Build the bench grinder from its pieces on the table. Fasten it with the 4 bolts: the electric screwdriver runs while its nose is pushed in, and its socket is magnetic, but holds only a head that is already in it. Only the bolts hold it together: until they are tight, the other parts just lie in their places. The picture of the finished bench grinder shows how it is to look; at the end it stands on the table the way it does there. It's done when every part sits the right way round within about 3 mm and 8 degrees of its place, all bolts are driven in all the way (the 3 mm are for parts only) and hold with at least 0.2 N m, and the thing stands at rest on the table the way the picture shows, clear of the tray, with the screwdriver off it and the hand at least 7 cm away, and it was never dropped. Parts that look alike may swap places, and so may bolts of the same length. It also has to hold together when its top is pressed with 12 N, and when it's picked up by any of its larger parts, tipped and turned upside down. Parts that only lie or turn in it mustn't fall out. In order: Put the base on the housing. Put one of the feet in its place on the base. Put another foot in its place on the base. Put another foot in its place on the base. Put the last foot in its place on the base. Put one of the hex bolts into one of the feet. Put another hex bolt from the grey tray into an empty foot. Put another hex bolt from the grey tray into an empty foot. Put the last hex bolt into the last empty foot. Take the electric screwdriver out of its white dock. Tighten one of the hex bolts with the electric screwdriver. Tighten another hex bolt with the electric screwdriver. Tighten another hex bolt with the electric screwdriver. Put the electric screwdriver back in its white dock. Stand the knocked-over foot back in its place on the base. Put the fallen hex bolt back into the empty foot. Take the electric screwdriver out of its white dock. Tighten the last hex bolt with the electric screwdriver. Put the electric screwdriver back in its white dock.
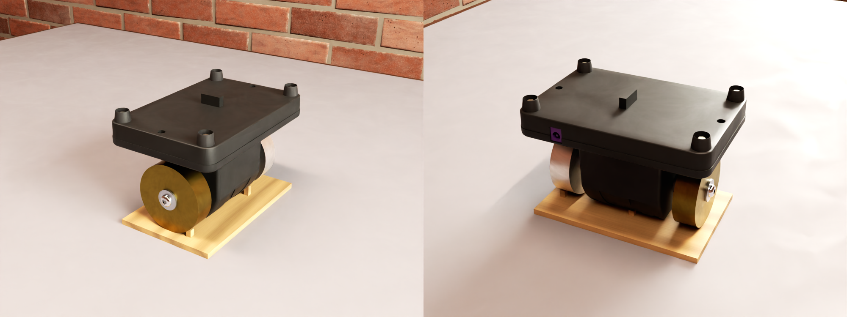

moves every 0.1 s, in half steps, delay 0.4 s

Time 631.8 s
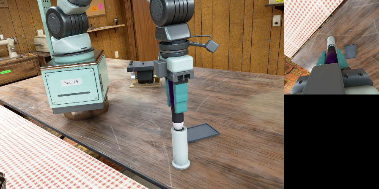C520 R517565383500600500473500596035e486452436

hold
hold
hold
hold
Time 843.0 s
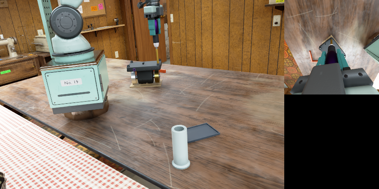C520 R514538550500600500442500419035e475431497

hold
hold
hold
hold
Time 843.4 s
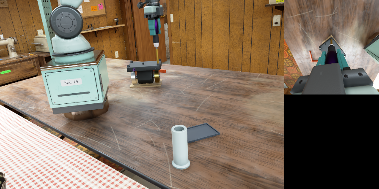C520 R514538550500600500442500419035e475431497

hold
hold
hold
hold
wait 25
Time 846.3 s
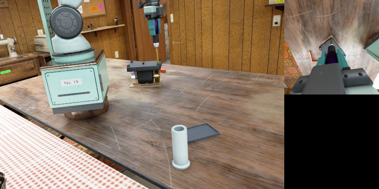C520 R514538550500600500442500419035e475431497

hold
hold
hold
hold
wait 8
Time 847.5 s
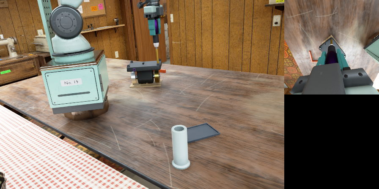C520 R514538550500600500442500419035e475431497

hold
R498504499
R500498500
R500494500
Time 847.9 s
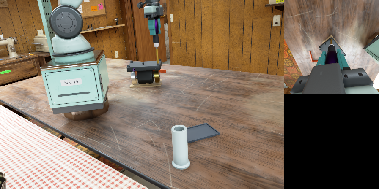C520 R514538550500600500442500419035e475431497

R500488500
R497480501
R497472501
R500466500
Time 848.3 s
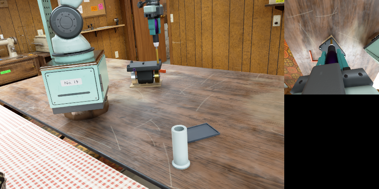C520 R514537550500600500442500419035e475431497

R486466510
R462472532
R440480548e479492514
R429486557
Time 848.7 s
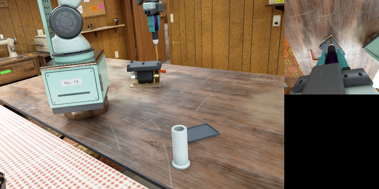C520 R514533550500600500442500419035e473429496

R423488561
R423488563
R422488565
R425486564
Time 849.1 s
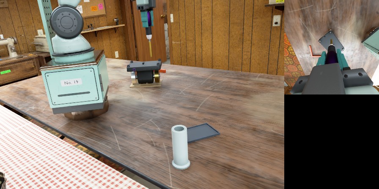C520 R505528557500600500442500419035e469427497

R436490555
R454496540
R471500524
R488504511
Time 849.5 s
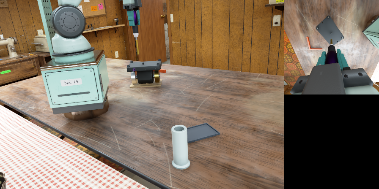C520 R490526569500600500442500419035e464427503

R497504503
R500502500
hold
hold
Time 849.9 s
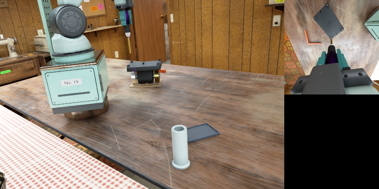C520 R478525579500600500442500419035e462428508

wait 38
R500500500
R500502500
R500506500
R502512501
R501518503
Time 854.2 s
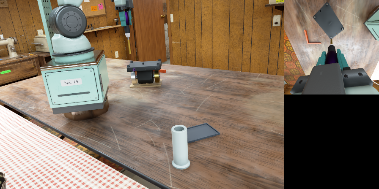C520 R478526579500600500442500419035e463428509

R501522503
R502520501
R502518501
R500514500
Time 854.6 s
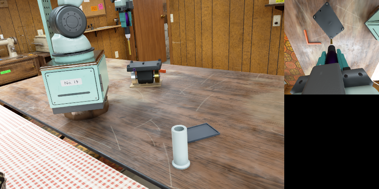C520 R479528579500600500442500419035e463428510

R500508500e510506503
R501502503
R502500501
hold
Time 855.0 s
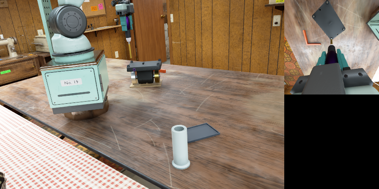C520 R479532579500600500442500419035e465430512

hold
hold
hold
hold
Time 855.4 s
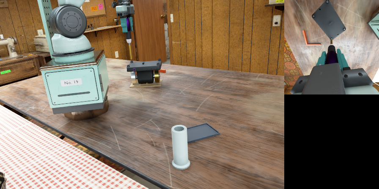C520 R479534579500600500442500419035e466431512

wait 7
R498500499
hold
R498502499
R500504500
R501504498
R501504498
R500506500
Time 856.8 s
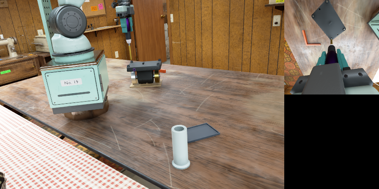C520 R479534579500600500442500419035e466431512

R500506500
R500506500
R500506500
R500508500
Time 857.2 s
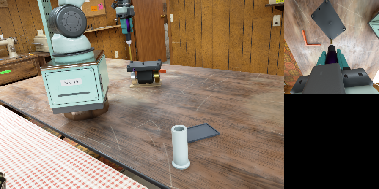C520 R479535579500600500442500419035e467431512

R500508500
R500510500
R501510498
R501510498
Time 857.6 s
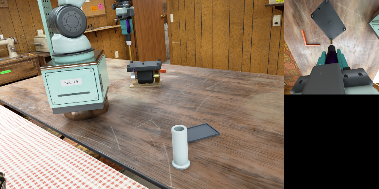C520 R479536579500600500442500419035e467431513

R501510498
R503512499
hold
R500498500
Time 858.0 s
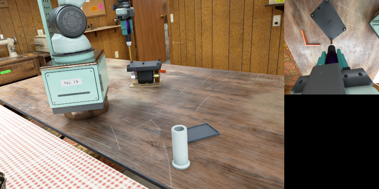C520 R479537579500600500442500419035e467431513

hold
hold
hold
hold
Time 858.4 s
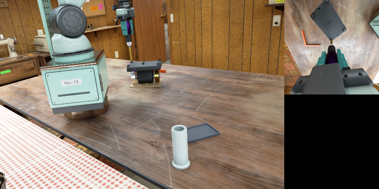C520 R479538579500600500442500419035e468432513

hold
hold
hold
hold
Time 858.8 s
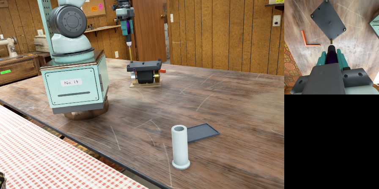C520 R479537579500600500442500419035e467431513

hold
hold
hold
hold
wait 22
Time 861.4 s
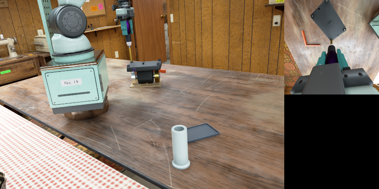C520 R479537579500600500442500419035e467431513

hold
hold
hold
hold
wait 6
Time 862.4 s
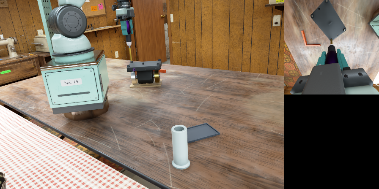C520 R479537579500600500442500419035e467431513

R500496500
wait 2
R500498500
hold
R501498498
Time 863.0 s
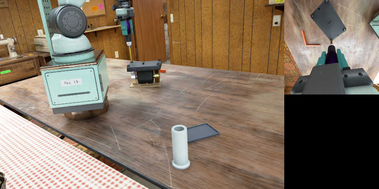C520 R479537579500600500442500419035e467431513

hold
R501500498
R500502500
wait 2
R499504497
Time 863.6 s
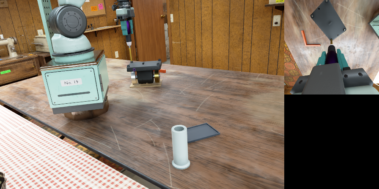C520 R479537579500600500442500419035e467431513

R498506499
hold
R500506500
hold
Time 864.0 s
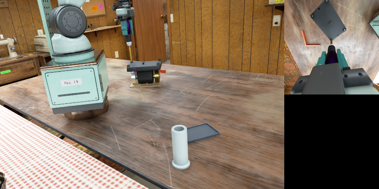C520 R479537579500600500442500419035e467431513

hold
hold
hold
hold
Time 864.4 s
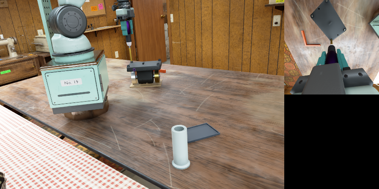C520 R479538579500600500442500419035e467431513

hold
hold
hold
hold
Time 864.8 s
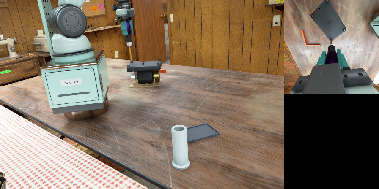C520 R479538579500600500442500418035e467432513

hold
hold
hold
hold
hold
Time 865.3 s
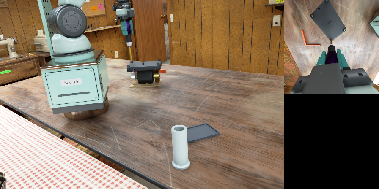C520 R479538579500600500442500419035e467432513

hold
hold
hold
hold
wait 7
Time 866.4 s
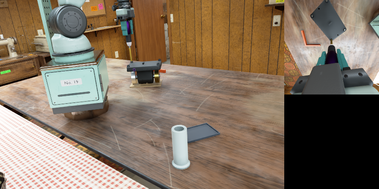C520 R479538579500600500442500419035e467432513

hold
hold
hold
hold
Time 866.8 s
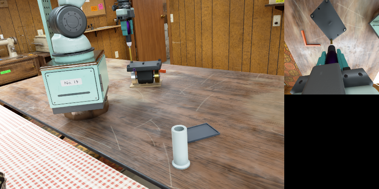C520 R479538579500600500442500419035e467432513

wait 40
R500502500
R500500500
R500496500
R500490500
R500482500
R500474500
R501468498
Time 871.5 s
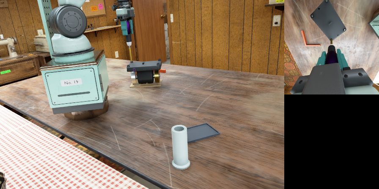C520 R479537579500600500442500419035e467431513

R503464490
R506464468500498500500
R508466442500494500500
R514466425500494500500
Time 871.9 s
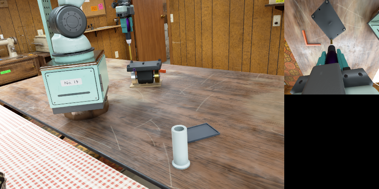C520 R479533579500600500442500419035e466430512

R516466417500494500500
R518466411500494500500
R517468409498492499500
R516470411498492499500
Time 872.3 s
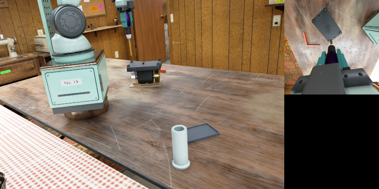C520 R480526570500600501444500417035e461426504

R516470411498494499500
R517472409500494500500
R517474407500492500500
R519478407498492499500
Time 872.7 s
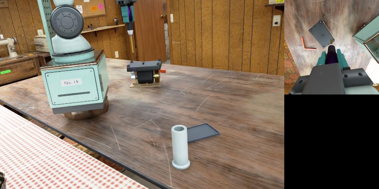C520 R484519550500600500448500414035e447420492

R518482405498494499500
R516486404500494500500
R516488406498492499500
R516492404498492499500
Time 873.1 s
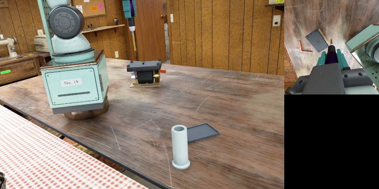C520 R488514531500600501453501412035e431418487

R517494402498492499500
R517494402499492502500
R521494404499494502500
R522494404498494499500
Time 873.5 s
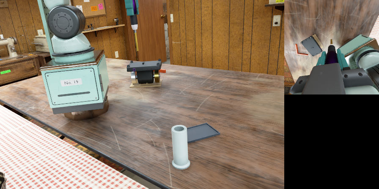C520 R491511512500600501457501410035e422418485

R521496404498492499500
R521500404498492499500
R521502402498492499500
R521502402498494499500
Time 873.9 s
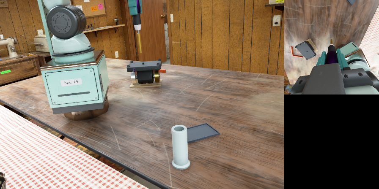C520 R496510489500600501463501407035e421418484

R519502403500494500500
R516504404500492500500
R516508404498492499500
R516508406498494499500
